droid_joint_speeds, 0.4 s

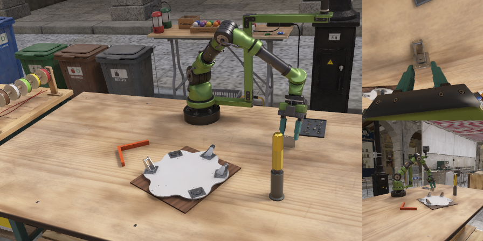R joints -48 42 40 100 -80 73 104, 180 419 55, 40 -5 -91, 12 99 0, 43. Camera 1436 589 783, -80 -39 -45, -39 92 -10

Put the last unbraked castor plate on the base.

[0.15, 0.00, 0.08, -0.03, 0.15, -0.06, -0.16, 0.57]
